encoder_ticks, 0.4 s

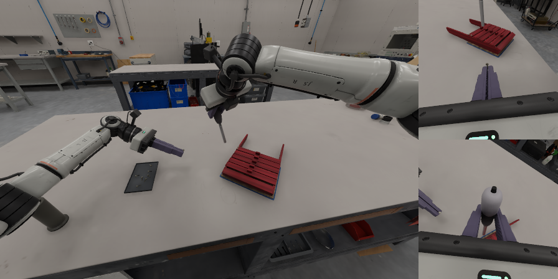R joints 108 18 -89 86 -111 73 40, 634 -3 236, 68 17 -72, 45 -86 22, 30. L joints 63 37 -52 59 -58 81 -63, 580 135 84, 0 -89 -45, -97 -12 23, 2. Torso joints 221. Base. Camera 158 3 448, 82 3 -57, 4 -100 0
3272,2252,1036,3030,788,2877,2509,30,2765,2473,1459,2724,1392,2969,1328,2,221,0,0,2048

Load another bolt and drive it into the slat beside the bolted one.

3308,2090,994,3006,658,3033,2974,20,2716,2359,1529,2599,1456,2963,1080,0,221,0,0,2048
